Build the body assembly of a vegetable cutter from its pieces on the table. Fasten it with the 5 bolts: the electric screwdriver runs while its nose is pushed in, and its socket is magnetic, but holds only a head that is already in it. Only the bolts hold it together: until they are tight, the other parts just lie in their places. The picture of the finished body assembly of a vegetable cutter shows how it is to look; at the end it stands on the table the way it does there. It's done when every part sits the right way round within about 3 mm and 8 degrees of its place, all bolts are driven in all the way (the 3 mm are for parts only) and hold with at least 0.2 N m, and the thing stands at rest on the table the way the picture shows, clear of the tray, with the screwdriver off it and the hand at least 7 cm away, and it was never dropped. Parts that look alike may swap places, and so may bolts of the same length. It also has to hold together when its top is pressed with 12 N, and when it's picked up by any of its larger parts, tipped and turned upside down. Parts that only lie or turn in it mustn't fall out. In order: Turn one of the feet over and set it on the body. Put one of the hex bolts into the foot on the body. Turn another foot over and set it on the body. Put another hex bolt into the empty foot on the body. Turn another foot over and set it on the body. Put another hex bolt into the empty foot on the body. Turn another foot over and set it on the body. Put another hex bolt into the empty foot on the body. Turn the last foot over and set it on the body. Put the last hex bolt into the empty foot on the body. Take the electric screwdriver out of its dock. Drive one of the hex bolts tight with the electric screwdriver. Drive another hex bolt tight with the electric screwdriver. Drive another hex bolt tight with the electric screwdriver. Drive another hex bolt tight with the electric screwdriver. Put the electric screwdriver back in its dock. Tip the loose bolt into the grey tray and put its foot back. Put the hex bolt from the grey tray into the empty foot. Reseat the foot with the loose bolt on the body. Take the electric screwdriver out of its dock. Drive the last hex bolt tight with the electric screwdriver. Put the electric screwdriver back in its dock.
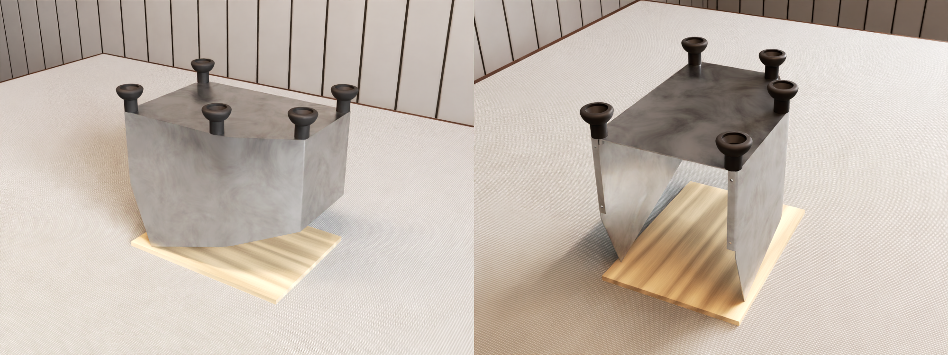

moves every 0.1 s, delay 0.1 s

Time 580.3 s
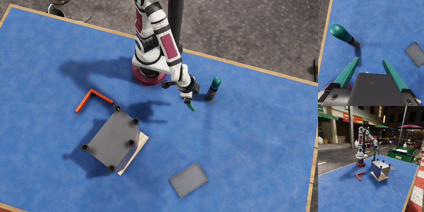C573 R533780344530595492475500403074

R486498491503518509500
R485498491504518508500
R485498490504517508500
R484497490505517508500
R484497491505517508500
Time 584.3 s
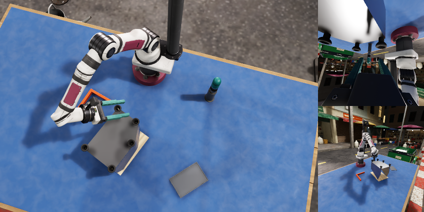C573 R463765332581552526469500595046

R489500503502517492500
R490499503501516492500
R491500502501514492500
R493500502501511494500
R495500502500508496500
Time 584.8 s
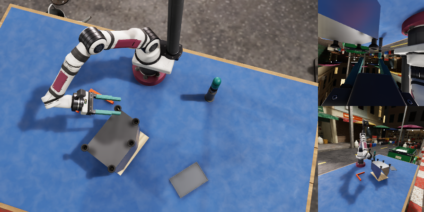C573 R458764334593538500500500600046

R496501501500505498500
R498501501500502499500
hold
hold
hold
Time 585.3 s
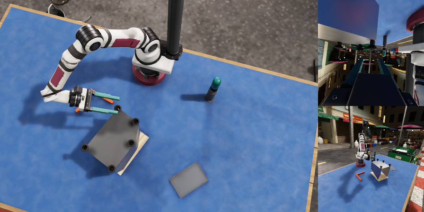C573 R456765335594534492508500600046

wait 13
R500502500
R500504500
R500508500
R500513500
R499515500
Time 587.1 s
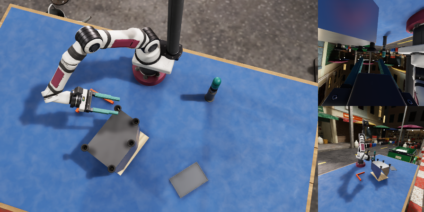C573 R456767335594534493508500600046

R499516500
R500513500
R500510500
R500506500
R500503500500500500494
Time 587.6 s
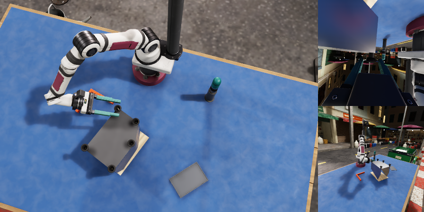C573 R456774335594534493508500600046

hold
hold
R500500500500500501494
hold
R500500500500500500494
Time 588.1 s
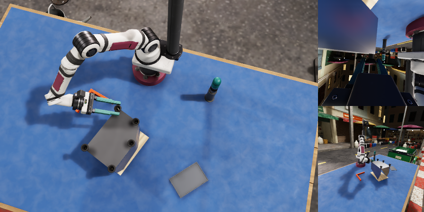C573 R456775335594534493508500600034

hold
R500500500500500500494
hold
hold
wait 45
R500498499
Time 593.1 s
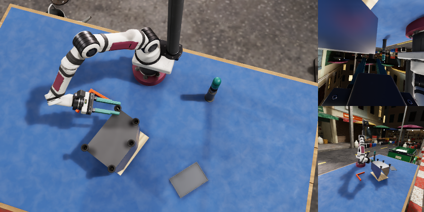C573 R456775335594534493508500600030

R501494498
R503489497500500501500
R505485494500499502500
R510483486500496505500
R515483477500494508500
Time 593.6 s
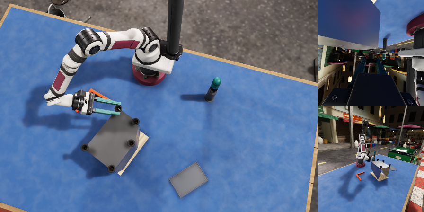C573 R458769332593537494506500600030

R522485470500493510500
R528488465499492512500
R531494464498492514500
R532500465498492514500
R532507465497491514500
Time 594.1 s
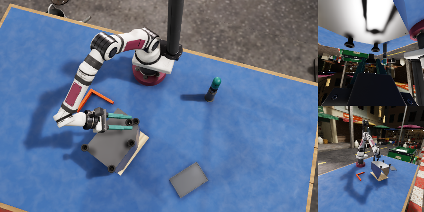C573 R471764315582557508490500600030

R533513466497491515500
R533520468496491515500
R533525470495492514500
R533529474494492514500
R532531479494491514500
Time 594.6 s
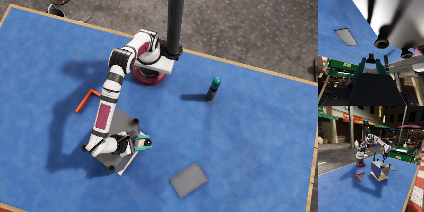C573 R489773298561577518472499596030

R531532482493491514500
R531534481493491514500
R530534478493491514500
R529533475492491513500
R529532473491490512500
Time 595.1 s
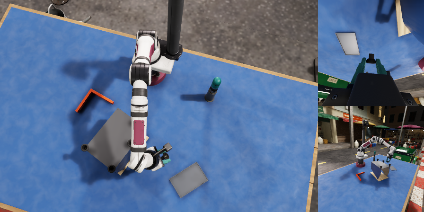C573 R506791287535592519456499590030

R530531471491491512500
R531532470490491512500
R530533471490491511500
R527532474491492510500
R522529478492493509500
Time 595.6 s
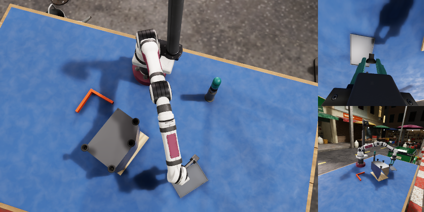C573 R521808272512599509441499581030

R515525484492495507500
R509521490493497506500
R504515494492498508500
R501510496491499510500
R499506498489500512500
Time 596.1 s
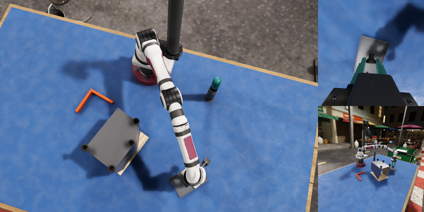C573 R527818266496600497435500576030

R498505499488500514500
R499502499487500514500
R500501499487500514500
R500500499487500514500
R499500499488500515500
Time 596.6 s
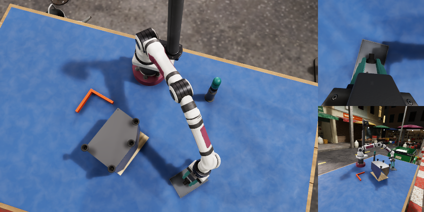C573 R527820266472593475435501576030

R499500499488500515500
R499499499487500515500
R499498499487500514500
R499499499487500514500
R499499499488500515500
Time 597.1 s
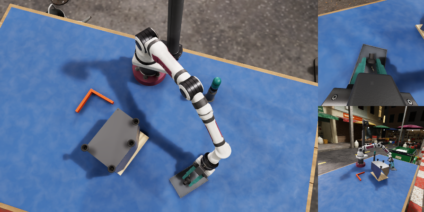C573 R527820265449574456435501576030

R499498500488500514500
R499496500489500512500
R500495500490500511500
R500495500493500508500
R500496500496500505500
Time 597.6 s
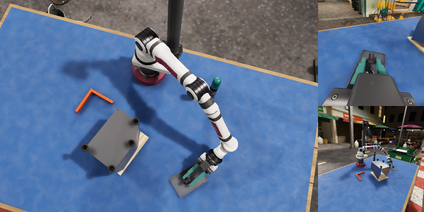C573 R526819265435551444435501576030

hold
R500499500
hold
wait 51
R500499500
R500497500
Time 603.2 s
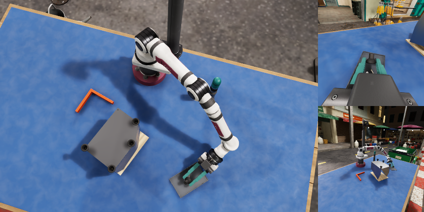C573 R526818265433548443435500576030

R499493501501501499500
R497488503502501498500
R494485506504502496500
R490483510506504493500
R485482514508505490500
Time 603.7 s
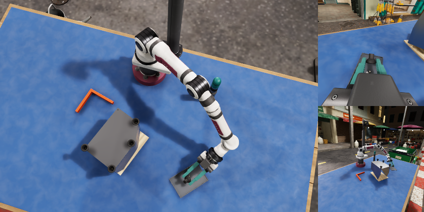C573 R525813266434552445436501577030

R482481517510506487500
R480481519511507486500
R479480520511507486500
R479480520511507486500
R480481520511507485500
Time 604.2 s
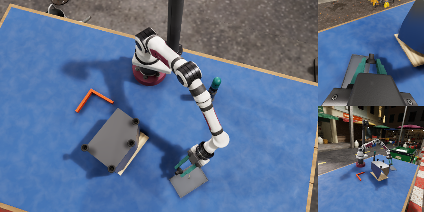C573 R516803275445573461444502582030

R480482519510507485500
R480481519510507485500
R480480519510507485500
R481480518509507485500
R481481517509507484500
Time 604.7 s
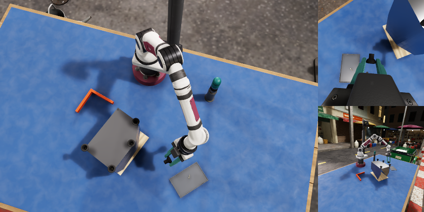C573 R505792286465592480454502589030

R481481516509506484500
R481480512508506484500
R482479508508506484500
R482479507507507484500
R481479508507507484500
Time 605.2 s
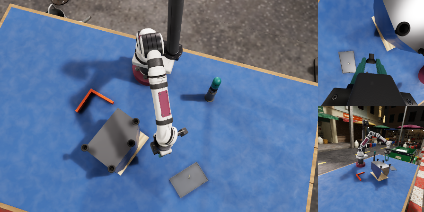C573 R496781293493600496465501594030

R481478510506506483500
R480478513506506483500
R480479515505506483500
R480482517505506483500
R480486519505506483500
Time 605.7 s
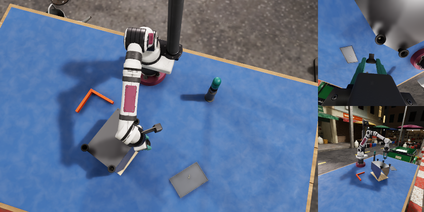C573 R485769299525597504477502597030

R480491520505505483500
R480495521504505483500
R480498521504506483500
R480501521504506483500
R480502521503505483500
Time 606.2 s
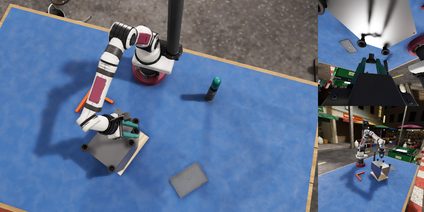C573 R474764310555583505488502599030

R481502522503505483500
R482503524503506483500
R482504525502506482500
R482506525501505482500
R483508526501505483500
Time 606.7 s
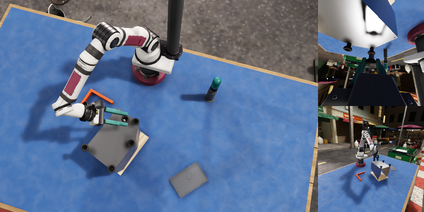C573 R464765322579561499500501600030

R484508525501504484500
R486508521501503487500
R490509516501502490500
R495508511500502493500
R498505506
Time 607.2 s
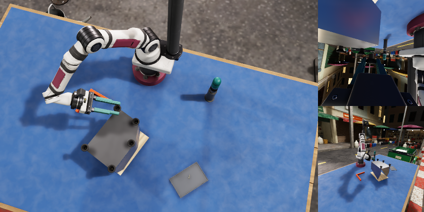C573 R456769333592537492509501600030

R499504503501500499500
R499502501
hold
hold
hold
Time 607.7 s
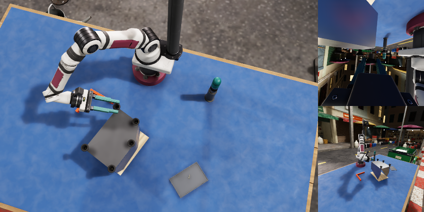C573 R455770335594534491510500600030

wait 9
R500501500
R500502500
R499504500
R499507500
R499508500
R500507500
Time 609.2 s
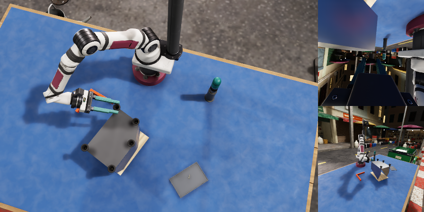C573 R455773335594534491510500600030

R500505500
R500503500
R499502499500500500515
R500501499500500500512
R500500500
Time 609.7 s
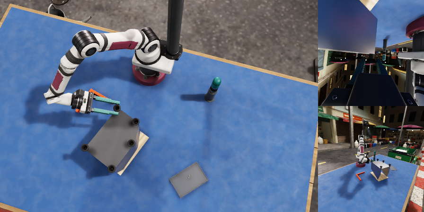C573 R455775335594534491510500600041

hold
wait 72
R500499500
R501497500
R501493499500499501500
R501488498500498501500
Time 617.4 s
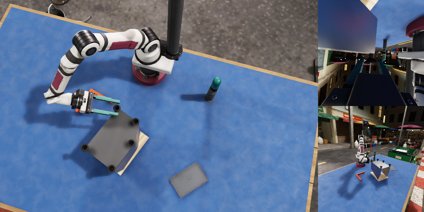C573 R455774335594534491510500600042

R502486497500495502500
R503487495500492504500
R505489493499489507500
R507491491499486508500
R507494490499484508500
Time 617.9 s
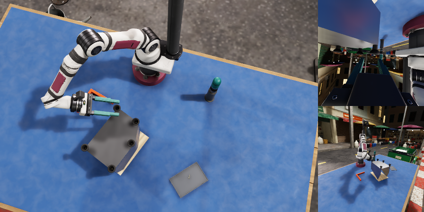C573 R456768333591541502498500600042

R507497489498483508500
R507499489498483508500
R508499490497484508500
R509499490496484508500
R509500489496483508500
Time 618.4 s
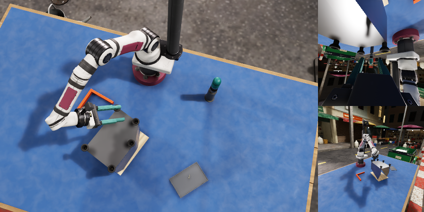C573 R460766327579555527467500594042

R508501489496483507500
R509501489496484506500
R509501489495483506500
R508501489494483506500
R508501489494483505500
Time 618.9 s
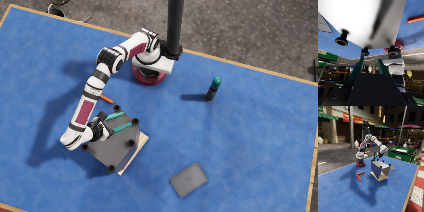C573 R465766321558567545438500579042

R509501489495483505500
R510500489495483505480
R510500489494482504500
R509500489493482503500
R510501489494483502500
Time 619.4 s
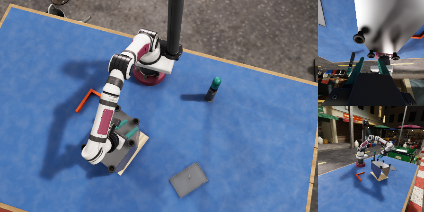C573 R470766315535577554416500554035

R511501489494483502500
R511501489494482502500
R510500489494482502500
R511500489494482501500
R511500489494482500500
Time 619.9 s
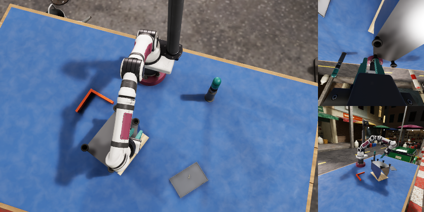C573 R475767309513584553403500523022

R511501490495482500500
R511503490495482500500
R511504490495481500500
R512505490495481499500
R511507490495482499500
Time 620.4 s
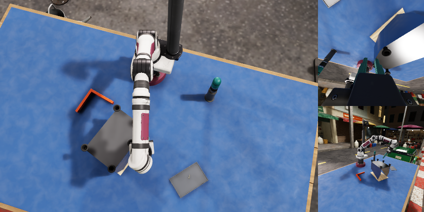C573 R481768303495589546401501488022

R511509490496482499500
R511511490496481498500
R511512490496481498500
R510511490496481498500
R511511491497482498500
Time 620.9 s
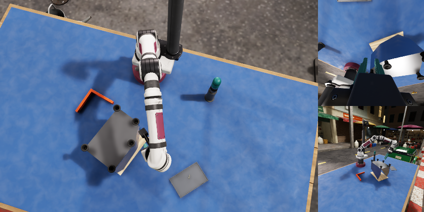C573 R487773298483592536411501455022

R512511493497482498500
R511512495497481498500
R511512497497481498500
R511512499498481498500
R510512499498481498500
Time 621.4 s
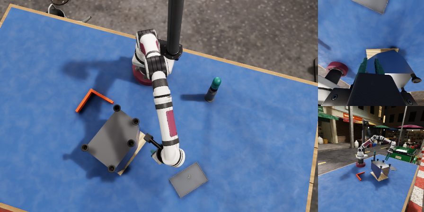C573 R492780294475594524432501426022

R510512499498481497500
R510511498498481497500
R511511497499481498500
R511511495499481498500
R511511492499481497500
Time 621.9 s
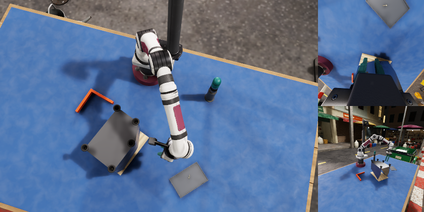C573 R498786293472595512462500407022

R511512491499481497500
R511512490499482498500
R512511489499482498500
R512511489499481497500
R512512489499481497500
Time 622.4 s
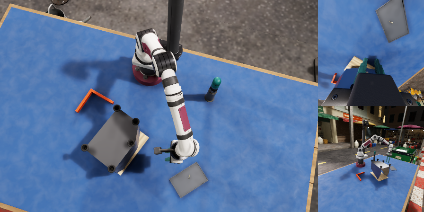C573 R504793288474597501497500400022

R512512490499481497500
R512512490500481497500
R512511490500481497500
R511511489500481497500
R511512490500481497500
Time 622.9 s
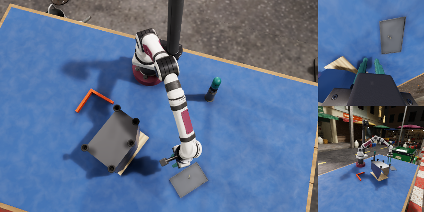C573 R510799282480598493532500405022

R512511490501481497500
R512511490501481497500
R512511490501481497500
R512512491501481497500
R511512491501481497500
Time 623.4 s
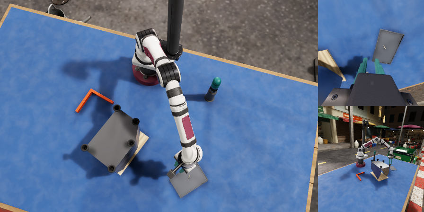C573 R517805276488599489563500423022

R511512491502481498500
R511512491502481498500
R512512492502481497500
R512512491503482497500
R511512491503483498500
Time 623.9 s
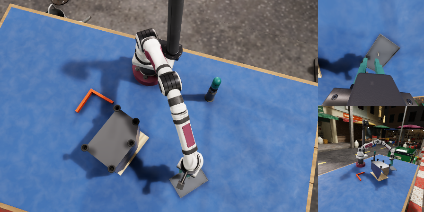C573 R523812271495599491587499450022

R510512492502483498500
R509512494502485498500
R507512495502490499500
R505510497501494499500
R503506498500497499500
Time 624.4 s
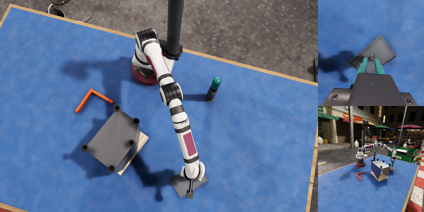C573 R528819268500600496597499476022

R501503498
hold
hold
hold
hold
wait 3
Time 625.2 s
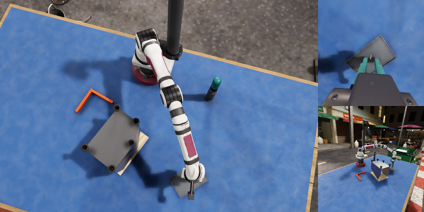C573 R529820267501600496598498478022

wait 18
R500501499501501500492
R499503498502502501500
R499504498502503501500
R499505498501503500500
R499505497501503500500
R499505498
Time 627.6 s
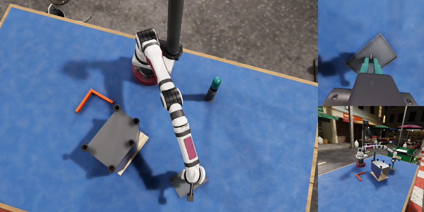C573 R528822266500600498597500474014

R500506499
R500505500
R500504500
hold
R500500500
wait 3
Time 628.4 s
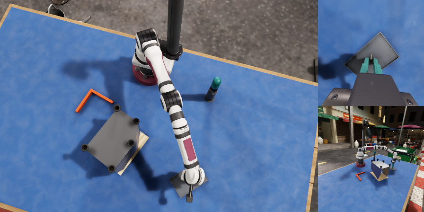C573 R528824266500600499596500473014

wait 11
R500500500500500500496
hold
hold
R500500500500500500497
hold
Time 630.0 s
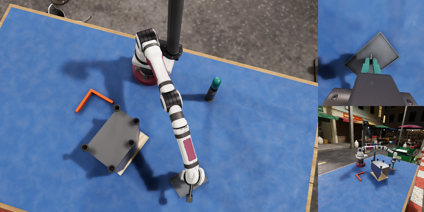C573 R528824266500600499596500473007

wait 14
R500498500
R500495500
R498490502499501500500
R495485503498503501500
R489479506495506502500
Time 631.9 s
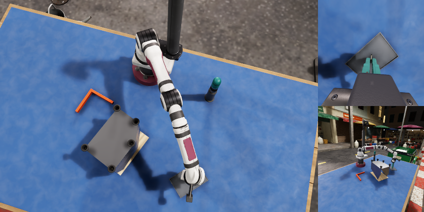C573 R528822266500600498596500472007

R483476510493508503500
R478475514492511504500
R475474517491513505500
R474474519490513506500
R474474519490513506500
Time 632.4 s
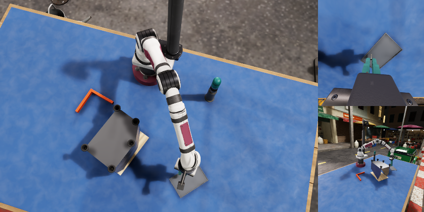C573 R519809272493599485590500457007

R473473518490514507500
R471472517491514508500
R471472517491514509500
R472472516491515509500
R472472516492515510500
